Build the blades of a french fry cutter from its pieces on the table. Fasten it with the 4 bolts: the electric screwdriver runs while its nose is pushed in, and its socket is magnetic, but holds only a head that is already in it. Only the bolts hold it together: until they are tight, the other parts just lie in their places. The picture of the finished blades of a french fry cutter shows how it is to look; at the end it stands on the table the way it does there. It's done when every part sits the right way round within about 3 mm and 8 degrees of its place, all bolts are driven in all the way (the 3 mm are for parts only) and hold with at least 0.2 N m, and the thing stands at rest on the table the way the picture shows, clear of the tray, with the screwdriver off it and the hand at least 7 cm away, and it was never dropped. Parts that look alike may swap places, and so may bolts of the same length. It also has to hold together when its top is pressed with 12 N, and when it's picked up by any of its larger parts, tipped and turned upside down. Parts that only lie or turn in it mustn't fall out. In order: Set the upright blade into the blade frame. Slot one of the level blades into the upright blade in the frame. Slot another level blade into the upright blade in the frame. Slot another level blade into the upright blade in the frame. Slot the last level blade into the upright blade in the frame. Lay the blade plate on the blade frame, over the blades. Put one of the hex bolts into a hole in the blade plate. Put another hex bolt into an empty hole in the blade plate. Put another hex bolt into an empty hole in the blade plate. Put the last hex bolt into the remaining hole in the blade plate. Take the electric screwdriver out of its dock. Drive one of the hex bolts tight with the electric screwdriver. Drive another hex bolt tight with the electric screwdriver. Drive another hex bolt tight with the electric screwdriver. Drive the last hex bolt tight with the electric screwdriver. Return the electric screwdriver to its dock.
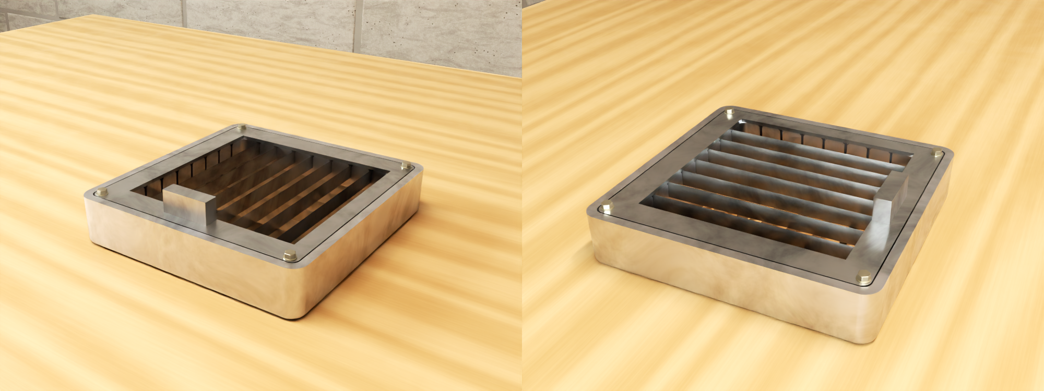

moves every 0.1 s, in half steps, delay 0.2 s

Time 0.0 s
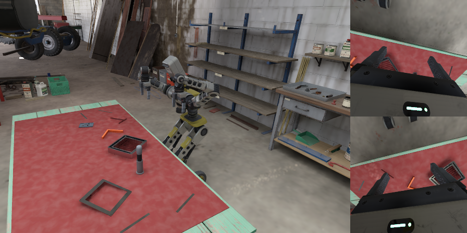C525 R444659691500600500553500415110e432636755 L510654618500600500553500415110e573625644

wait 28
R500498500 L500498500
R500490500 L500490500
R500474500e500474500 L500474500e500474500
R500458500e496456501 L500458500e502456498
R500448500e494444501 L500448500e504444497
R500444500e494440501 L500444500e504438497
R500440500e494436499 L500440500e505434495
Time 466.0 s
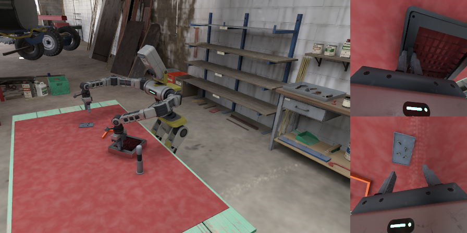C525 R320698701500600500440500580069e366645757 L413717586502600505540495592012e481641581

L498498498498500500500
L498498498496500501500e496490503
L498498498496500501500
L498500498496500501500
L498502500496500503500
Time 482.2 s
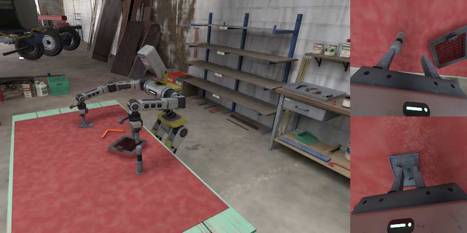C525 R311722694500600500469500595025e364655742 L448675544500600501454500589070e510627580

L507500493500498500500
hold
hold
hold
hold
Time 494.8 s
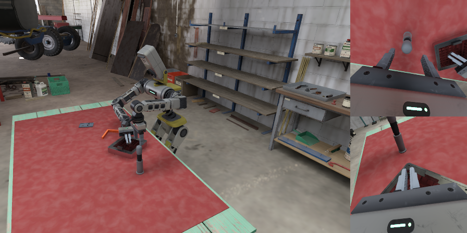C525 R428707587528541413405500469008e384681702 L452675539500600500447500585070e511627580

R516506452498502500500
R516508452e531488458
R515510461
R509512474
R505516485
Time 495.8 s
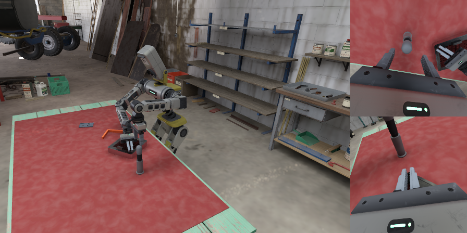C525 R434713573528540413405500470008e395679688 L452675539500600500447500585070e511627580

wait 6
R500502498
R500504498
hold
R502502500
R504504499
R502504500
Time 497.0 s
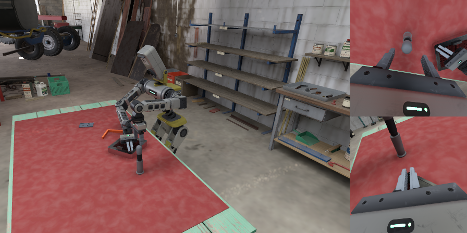C525 R433714573528540413405500470008e395679688 L452675539500600500447500585070e511627580

R500506500
R498506498
hold
R498508498
R500504500
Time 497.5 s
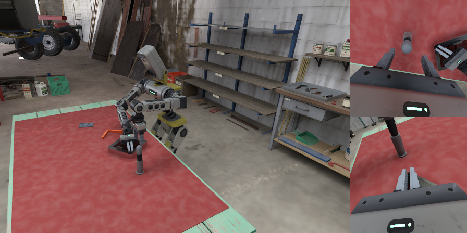C525 R434714572528540413405500469008e396679688 L452675539500600500447500585070e511627580

R502500500
R504502499
hold
R502504498
R499504496500498500500
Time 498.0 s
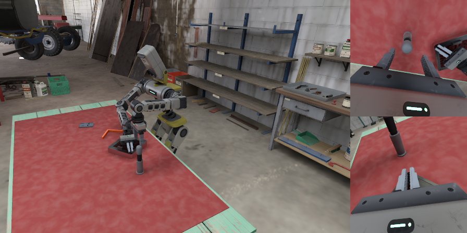C525 R434715572528540413405500470008e396679688 L452675539500600500447500585070e511627580

R497504496
R499504496
R501504496
hold
R501506496
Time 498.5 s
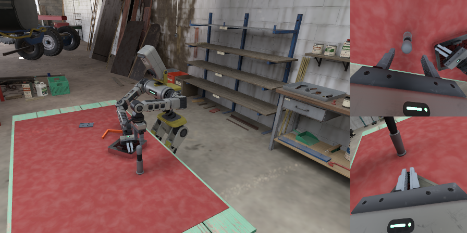C525 R434715572529540413405500469008e396678687 L453675539500600500447500585070e511627580

hold
R502506498
hold
R502506500
hold
hold
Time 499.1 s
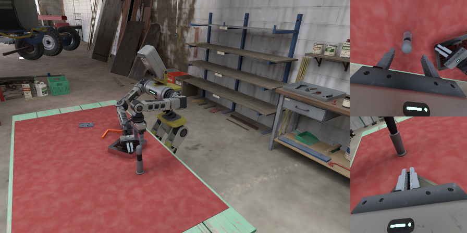C525 R434715572528540413405500469008e396679687 L452675539500600500447500585070e511627580

hold
hold
Re551586525
hold
R500506500
hold
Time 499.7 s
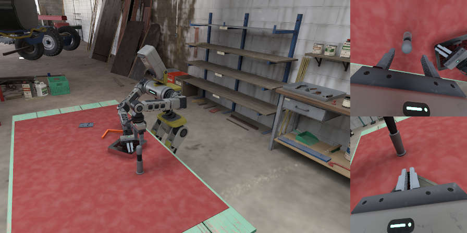C525 R434715572528541413405500470008e399684689 L452675539500600500447500585070e511627580

R500506500502500500514
R500506500502500500509
hold
hold
R500506500
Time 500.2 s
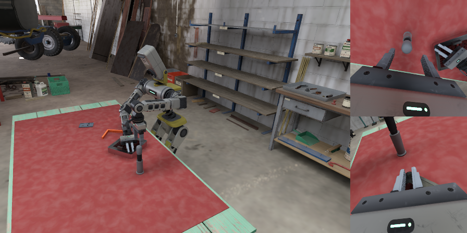C525 R434715572528540413405500469017e402690691 L453675539500600500447500585070e511627580

hold
R498500502
R497486507
R493474516
R486470533
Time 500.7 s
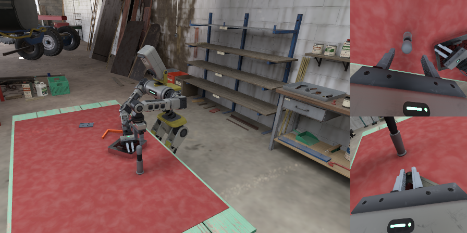C525 R434715573529541413405500469017e402690691 L453675539500600500447500585070e511627580

R482476544
R485482543
R493486530
R497494515
hold
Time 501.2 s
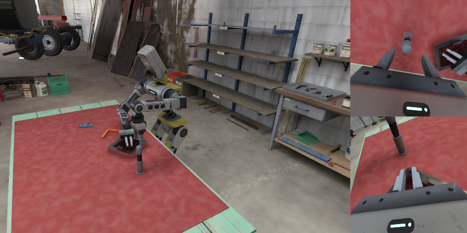C525 R430708582528541413405500469017e396692698 L452675539500600500447500585070e511627580

hold
hold
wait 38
R500494500502502500500
R500482500505504495500
R497474505510506490500
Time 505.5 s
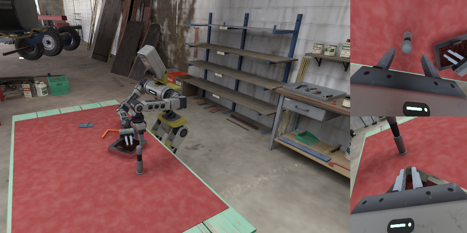C525 R430708583528541413405500469017e395692700 L452675539500600500447500585070e511627580

R488474512514508485500
R472478525517512481509
R455488543522516478500
R441496557526518475500
R434498565530522472500
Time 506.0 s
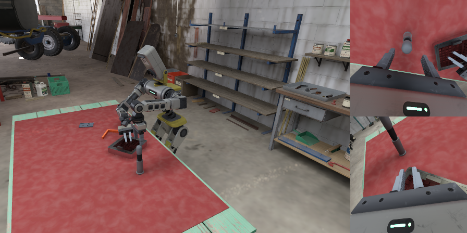C525 R427702586527546416404514476026e393691701 L453675539500600500447500585070e511627580

R431498569530524472500
R430498572530526472500
R428500574530526472500
R428502574530528472500
R428502572530530474500
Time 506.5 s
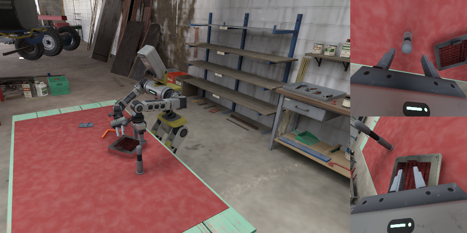C525 R411701602524559423407538500026e384691713 L452675539500600500447500585070e511627580

R428500572530532476500
R428498574530532476500
R428500574528534477500
R428502572529534479500
R428506572529536481500
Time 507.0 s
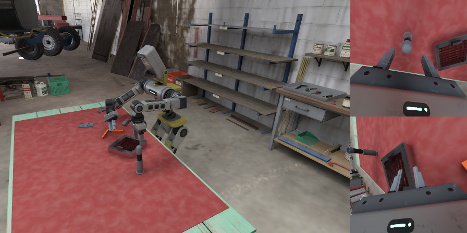C525 R390701624520575437427555541026e377687726 L453675539500600500447500585070e511627580

R428510574527538483500
R428512574527538483500
R426514574527540483500
R430516572528542485500
R432518571528542487500
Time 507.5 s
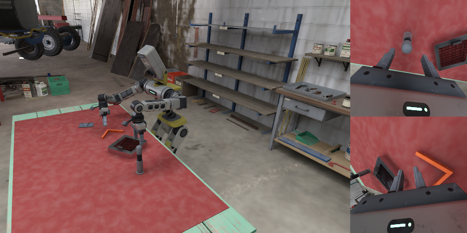C525 R370703644515586451458550576026e373682738 L452675539500600500447500585070e511627580

R430518572526544489500
R428520574527544491500
R430520574525544493500
R432520571526546495500
R431518569524548496500
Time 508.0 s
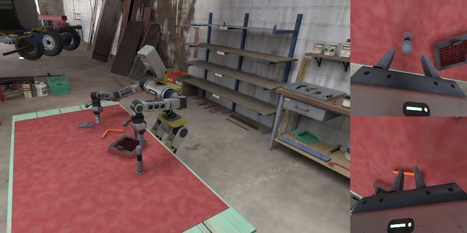C525 R351707665510594469499531595026e370678746 L452675539500600500447500585070e511627580

R430518572524548498500
R430518574524546500500
R432518571521544502500
R437514566519542503500
R447514556517536503500
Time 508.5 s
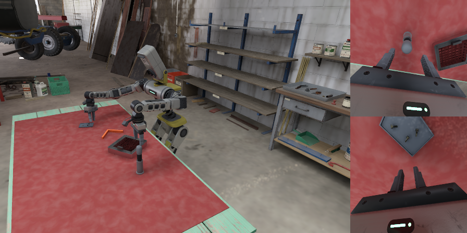C525 R332713684504599488543509590026e369673750 L452675539500600500447500585070e511627580

R463520541511526504500
R478528526507514503500
R490532512504506501500
R496528503
R500516498
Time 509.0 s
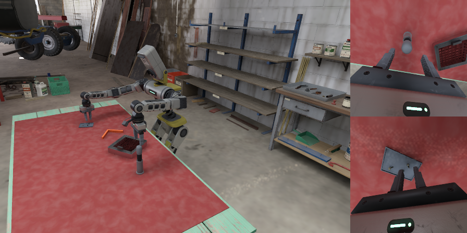C525 R320718698500600500567500575026e369672750 L452675539500600500447500585070e511627580

hold
hold
R500500500
hold
hold
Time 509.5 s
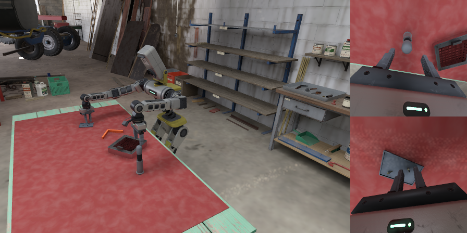C525 R319722698500600501567499574026e369673750 L452675539500600500447500585070e511627580

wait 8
R500502500500500500487
R500510500
R502520500498500500500
R502522498
R500516498
R500514498
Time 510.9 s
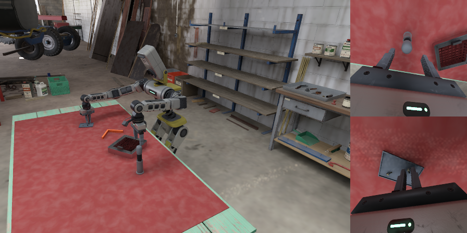C525 R319723698500600501567499574013e369674750 L452675539500600500447500585070e511627580

R500512500
hold
hold
R500504502500500500487
hold
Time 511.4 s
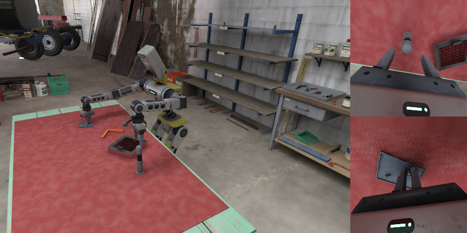C525 R319727698500600500567500574013e370675750 L453675539500600500447500585070e511627580

R498504500
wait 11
R500502500
R500494500
R500484498
R492482491
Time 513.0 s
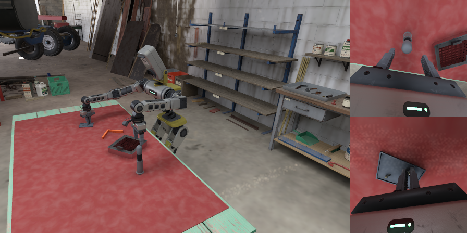C525 R319727698500600500567500574008e370675750 L452675539500600500447500585070e511627580

R485492484
R487508486
R495518495500500502514
R498514500500500502508
hold
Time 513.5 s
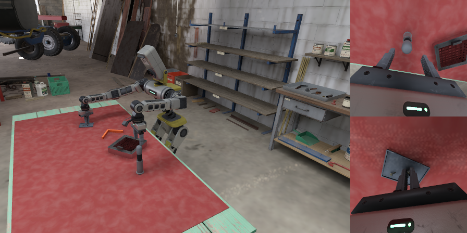C525 R317726695500600500567500574008e369674746 L452675539500600500447500585070e511627580

hold
hold
R500494500
R500486500500500500508
R498480500
R494482503
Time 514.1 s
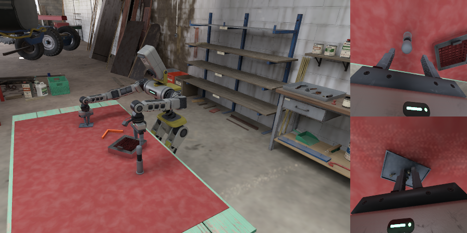C525 R317726696500600500567500574017e369674746 L452675539500600500447500585070e511627580

R494488503
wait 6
R500500500
hold
hold
hold
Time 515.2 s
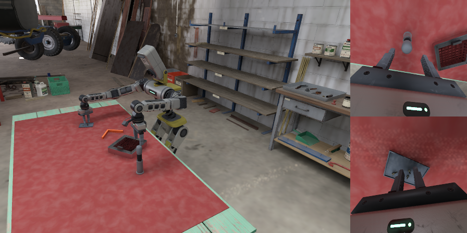C525 R316723696500600500567500574024e368673746 L452675539500600500447500585070e511627580

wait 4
R500502500500500498492
R500508502
R500514502502502500500
R500516502502502500500
R500514500
R500512500
R500510498
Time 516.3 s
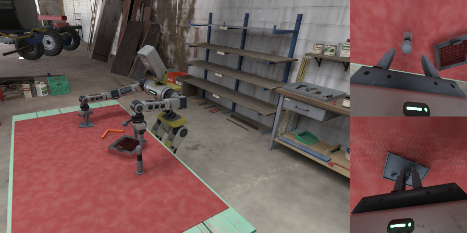C525 R316725696500600501567499574016e369673746 L452675539500600500447500585070e511627580

hold
hold
R500504500500500500484
hold
hold
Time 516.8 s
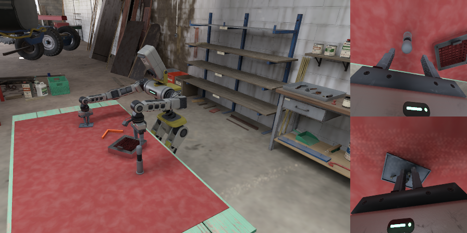C525 R316727696500600501568499574016e369674745 L453675539500600500447500585070e511627580

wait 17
R500500500
R500488500
R502470500
R505450495498496500500
R510444488496492499500
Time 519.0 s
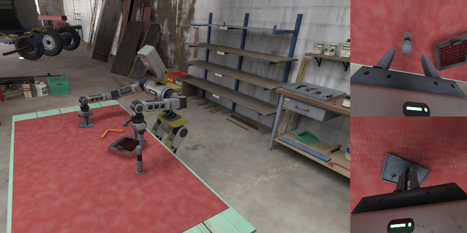C525 R316726696501600501568499574008e369674745 L452675539500600500447500585070e511627580

R523454471490480500500
R538470454484466501500
R552478442478454502500
R561478432474448505500
R564476427473444507500
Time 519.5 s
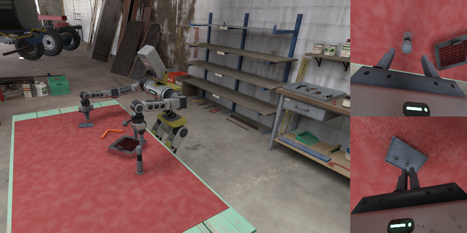C525 R321714690500600493555505583008e368671748 L452675539500600500447500585070e511627580

R564476425471444509500
R563476423470444514500
R563476423471446518500
R563478423471448519500
R562482426469448522500
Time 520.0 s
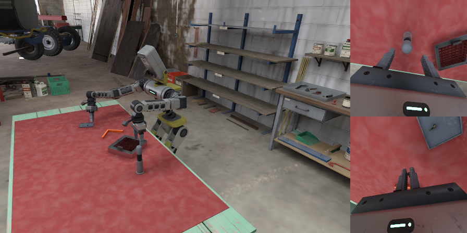C525 R338708670501595469506531595008e370675750 L452675539500600500447500585070e511627580

R562484428470450524500e512526488
R562488426470452528500
R563494423469452532500
R565500421470454534500
R567504421470456534500
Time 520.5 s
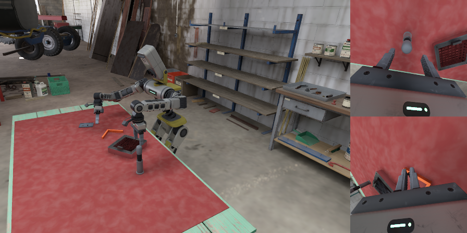C525 R355703650502583445454550573008e372680746 L452675539500600500447500585070e511627580

R567506423470458538500
R566510427469462540500
R566510427469464542500
R564512427469466544500
R562510430469468544500
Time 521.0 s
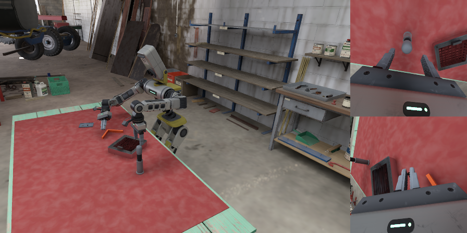C525 R373704628503566425415541532008e376688739 L453675539500600500447500585070e511627580

R556508437473474540500
R547504447476480535500
R534504461483486528500
R522506476489492518500
R512504488496496509500
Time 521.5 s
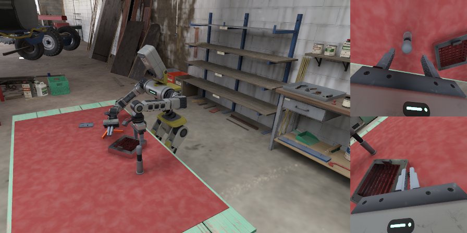C525 R389706610504545411400508499008e382695730 L452675539500600500447500585070e511627580

hold
hold
hold
hold
hold
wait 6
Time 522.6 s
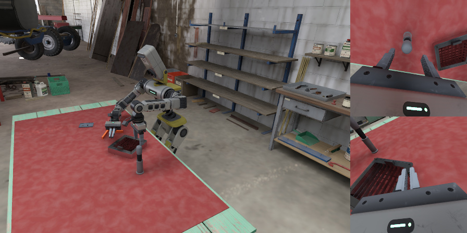C525 R392707607504541409400499495008e384696728 L452675539500600500447500585070e511627580

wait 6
R500500498
R500502488
R500504476
R501506461
R501506451498500498500
R503506449
R503508451
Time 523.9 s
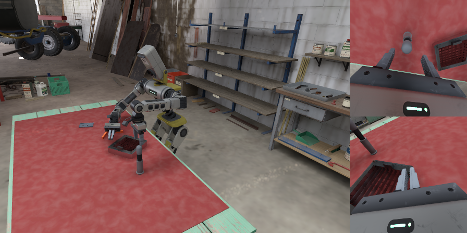C525 R393708600504541409400499495008e385696723 L452675539500600500447500585070e511627580

R503512463
R502514479
R500518490
R499518492
R499512496
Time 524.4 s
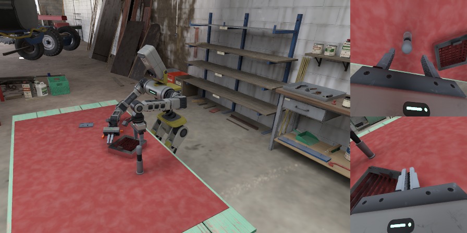C525 R393711590505540409400500495008e388695713 L452675539500600500447500585070e511627580

hold
hold
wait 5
R500500500500498500500
R500502500
R500506500
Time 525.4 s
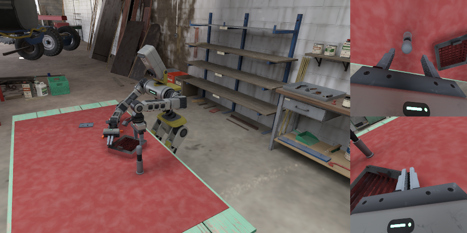C525 R393713590505540409400500495008e389695712 L452675539500600500447500585070e511627580

R502508500
R502508500
R502510500
R502510500
R500510498
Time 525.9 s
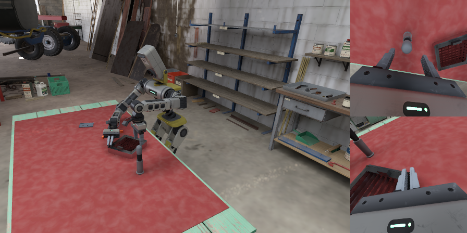C525 R393714590505540408400500494008e389695712 L453675539500600500447500585070e511627580

R498510498
R496510499
hold
R500502498
R502504498
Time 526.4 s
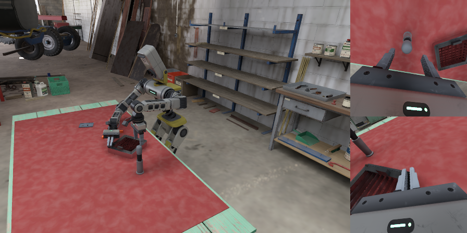C525 R393715589506540409400500494008e389695712 L453675539500600500447500585070e511627580

R504506497
hold
R501506496
R499508496
R497508494
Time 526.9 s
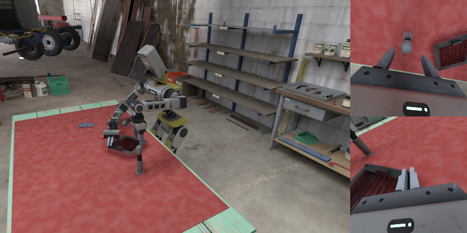C525 R393715589505540409400500494008e389695712 L452675539500600500447500585070e511627580

hold
R499508494
hold
hold
hold
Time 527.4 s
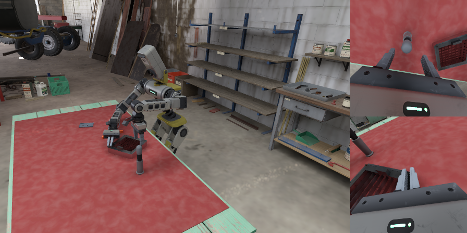C525 R393715589506540409400500494008e389695712 L453674539500600500447500585070e511627580

R499508496
hold
R500508498
hold
hold
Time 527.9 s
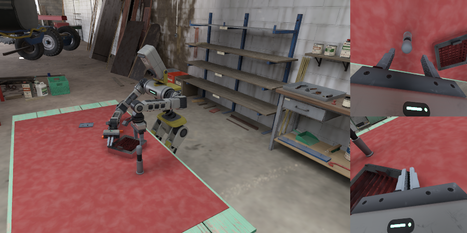C525 R393715589505540408400500494008e389695712 L453675539500600500447500585070e511627580

hold
hold
hold
Re546540496
hold
